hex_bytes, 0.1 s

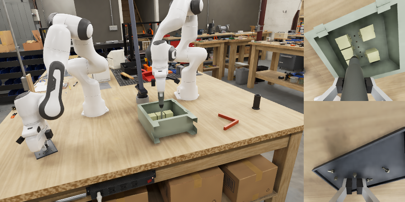R -566 560 855, 11 99 2, -19 0 98, 8. L 32 387 1090, 0 100 0, -2 0 -100, 37. Camera 582, -2 37 93, 100 5 0

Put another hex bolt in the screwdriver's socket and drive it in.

7FC7FF80A800800800E377F780481780B816805A94
